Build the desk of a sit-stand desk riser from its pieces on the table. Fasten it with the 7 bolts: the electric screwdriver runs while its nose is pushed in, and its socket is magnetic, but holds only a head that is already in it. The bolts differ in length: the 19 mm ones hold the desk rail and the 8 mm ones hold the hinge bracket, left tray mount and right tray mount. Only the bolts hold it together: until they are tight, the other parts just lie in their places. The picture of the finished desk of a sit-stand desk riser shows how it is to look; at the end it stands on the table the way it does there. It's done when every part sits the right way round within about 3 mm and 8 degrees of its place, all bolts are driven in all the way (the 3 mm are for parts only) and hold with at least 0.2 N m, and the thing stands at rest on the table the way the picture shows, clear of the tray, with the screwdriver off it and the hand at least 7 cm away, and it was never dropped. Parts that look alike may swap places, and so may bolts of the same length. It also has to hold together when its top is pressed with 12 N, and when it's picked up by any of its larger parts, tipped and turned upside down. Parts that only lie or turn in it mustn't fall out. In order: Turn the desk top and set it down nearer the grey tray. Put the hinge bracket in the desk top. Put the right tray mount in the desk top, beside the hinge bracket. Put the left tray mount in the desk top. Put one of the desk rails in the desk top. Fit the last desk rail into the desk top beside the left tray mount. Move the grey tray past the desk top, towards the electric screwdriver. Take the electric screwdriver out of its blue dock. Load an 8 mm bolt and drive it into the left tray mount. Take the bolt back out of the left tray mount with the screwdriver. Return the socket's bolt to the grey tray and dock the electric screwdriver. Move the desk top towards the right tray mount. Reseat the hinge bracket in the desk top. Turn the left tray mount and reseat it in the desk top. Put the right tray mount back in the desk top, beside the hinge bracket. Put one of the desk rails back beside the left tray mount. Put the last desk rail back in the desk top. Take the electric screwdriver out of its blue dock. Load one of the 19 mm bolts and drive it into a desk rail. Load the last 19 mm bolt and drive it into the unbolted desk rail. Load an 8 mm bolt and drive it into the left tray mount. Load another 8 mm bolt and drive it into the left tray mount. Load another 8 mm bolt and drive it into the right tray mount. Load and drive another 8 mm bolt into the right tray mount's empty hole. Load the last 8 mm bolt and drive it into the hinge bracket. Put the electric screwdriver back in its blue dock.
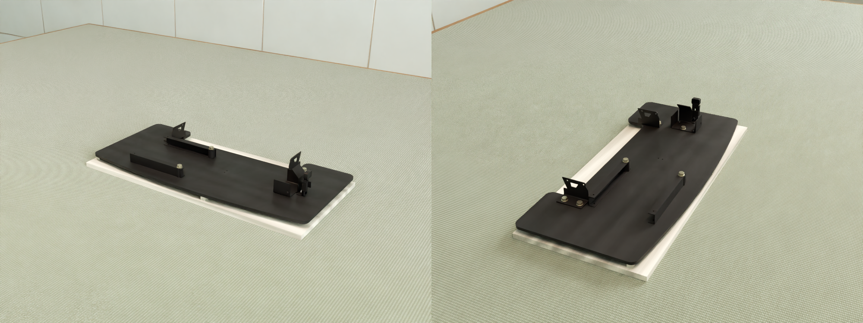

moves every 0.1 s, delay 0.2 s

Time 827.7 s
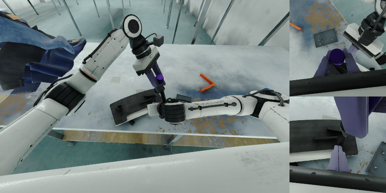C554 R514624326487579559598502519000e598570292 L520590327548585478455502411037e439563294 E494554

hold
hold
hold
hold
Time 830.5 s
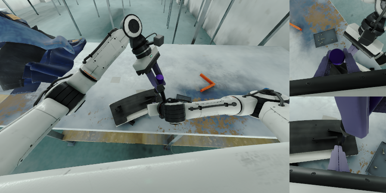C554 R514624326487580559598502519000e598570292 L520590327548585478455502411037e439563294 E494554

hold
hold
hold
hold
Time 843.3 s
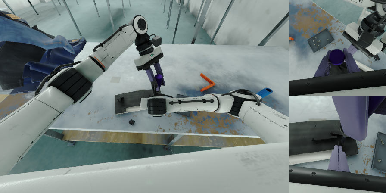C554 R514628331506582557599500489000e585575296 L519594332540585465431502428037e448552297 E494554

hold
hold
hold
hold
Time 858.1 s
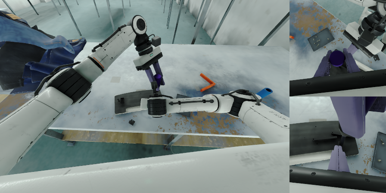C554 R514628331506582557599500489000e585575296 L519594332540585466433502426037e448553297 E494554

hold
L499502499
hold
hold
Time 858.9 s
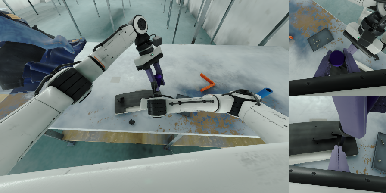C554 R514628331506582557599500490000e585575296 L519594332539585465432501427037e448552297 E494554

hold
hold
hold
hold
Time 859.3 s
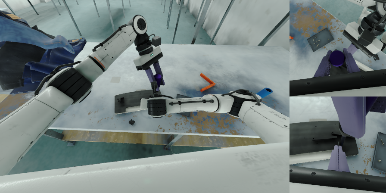C554 R514628331506582557599500490000e585575296 L519594332539585465432502427037e448552297 E494554

hold
hold
hold
hold
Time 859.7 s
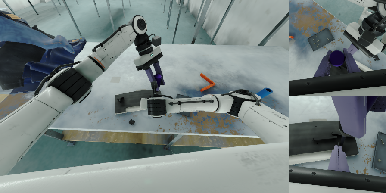C554 R514628331506582557599500489000e585575296 L519594332540585465433501426037e448552297 E494554

hold
hold
hold
hold
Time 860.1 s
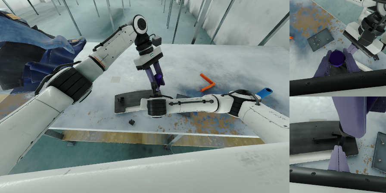C554 R514628331506582558599500489000e585575296 L519594332539585465432501427037e448552297 E494554

hold
hold
hold
hold
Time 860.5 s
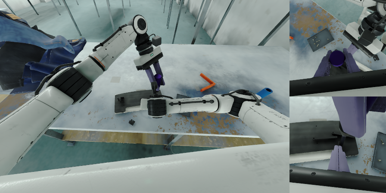C554 R514628331506581558599500489000e585575296 L519594332539585465432501427037e448552297 E494554

hold
hold
hold
hold
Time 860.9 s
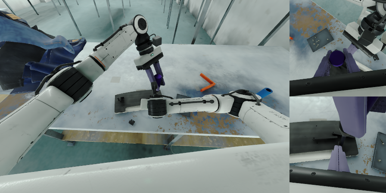C554 R514628331506581558599500490000e585575296 L519594332539585465431501427037e449552298 E494554

hold
hold
hold
hold
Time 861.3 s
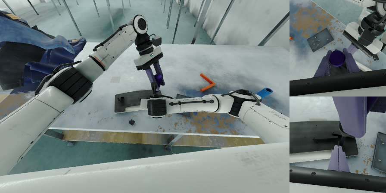C554 R514628331506582558599500490000e585575296 L519594332539585464431501427037e449552297 E494554

hold
hold
hold
hold
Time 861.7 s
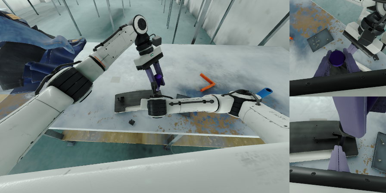C554 R514628331506582558599500490000e585575296 L519594332539585465431501427037e449552297 E494554

hold
hold
hold
hold
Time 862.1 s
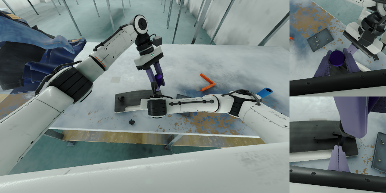C554 R514628331506582558599500490000e585575296 L519594332539585465431501427037e449552298 E494554

hold
hold
hold
hold
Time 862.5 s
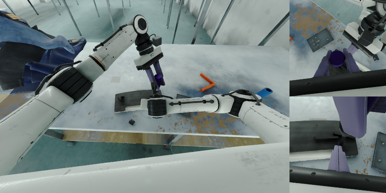C554 R514628331506581558599500490000e585575296 L519594332539585464431501427037e449552298 E494554

hold
hold
hold
hold
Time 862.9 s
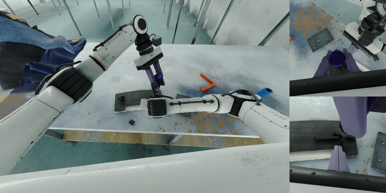C554 R514628331506582558599500490000e585575296 L519594332539585464431501427037e449552297 E494554

hold
hold
hold
hold
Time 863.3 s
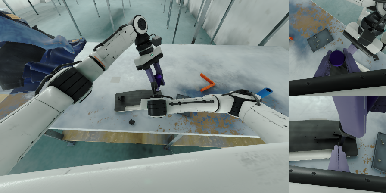C554 R514628331506581558599500490000e585575296 L519594332539585464431501427037e449552298 E494554

hold
hold
hold
hold
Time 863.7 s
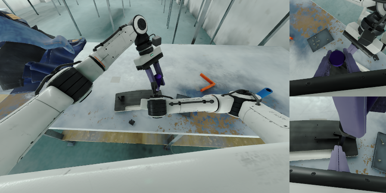C554 R514628331506581558599500490000e585575296 L519594332539585464432501427037e449552298 E494554

hold
hold
hold
hold
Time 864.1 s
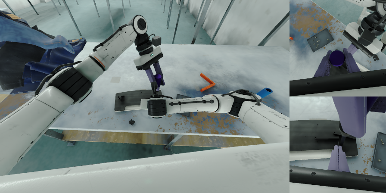C554 R514628331506581558599500490000e585575296 L519594332539585464432501427037e449552297 E494554

hold
hold
hold
hold
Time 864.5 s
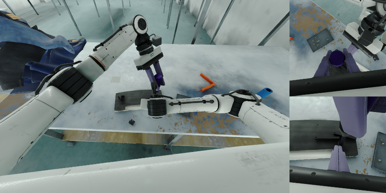C554 R514628331506581558599500490000e585575296 L519594332539585464431501427037e449552297 E494554

hold
hold
hold
hold
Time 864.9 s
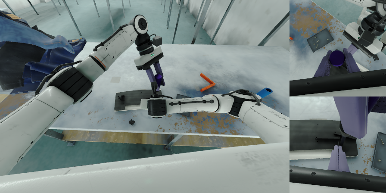C554 R514628331506582558599500490000e585575296 L519594332539585464431501427037e449552298 E494554

hold
hold
hold
hold
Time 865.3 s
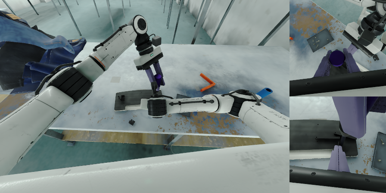C554 R514628331506582558599500490000e585575296 L519594332539585464431501427037e449552297 E494554

hold
hold
hold
hold
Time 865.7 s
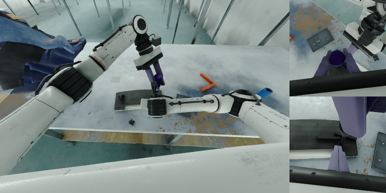C554 R514628331506582557599500489000e585575296 L519594332540585464432501427037e449552297 E494554

hold
hold
hold
hold
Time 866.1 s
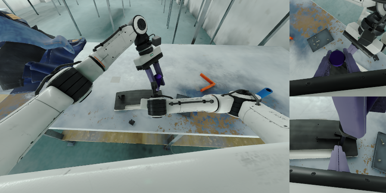C554 R514628331506582557599500489000e585575296 L519594332539585464432501427037e448552297 E494554

hold
hold
hold
hold
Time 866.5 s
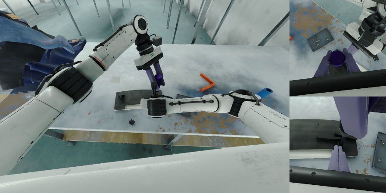C554 R514628331506582558599500489000e585575296 L519594332539585465432501427037e449552297 E494554

hold
hold
hold
hold
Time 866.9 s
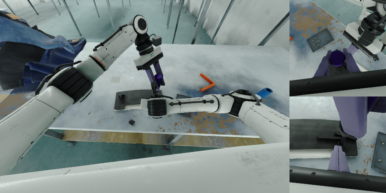C554 R514628331506581558599500490000e585575296 L519594332539585464432501427037e449552297 E494554

hold
hold
hold
hold
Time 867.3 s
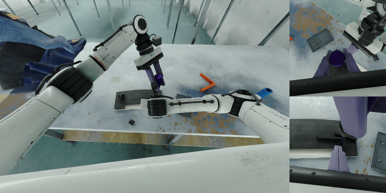C554 R514628331506581558599500490000e585575296 L519594332539585464431501427037e449552298 E494554

hold
hold
hold
hold
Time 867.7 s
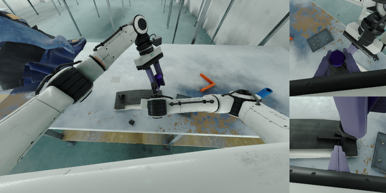C554 R514628331506581558599500490000e585575296 L519594332539585464431501427037e449552298 E494554

hold
hold
hold
hold
